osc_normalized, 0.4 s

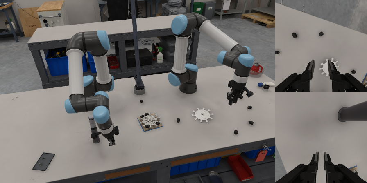R 581 -282 83, -23 12 -97, -97 1 23, 13. L 548 482 213, 0 -1 -100, 30 -95 1, 36. Camera 1388 -263 958, -82 14 -56, 20 98 -4

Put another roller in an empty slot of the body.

[0.142, -0.552, 0.004, 0.006, -0.111, 0.264, 0.69, 0.077, 0.478, -0.324, -0.004, -0.012, 0.140, 0.16]
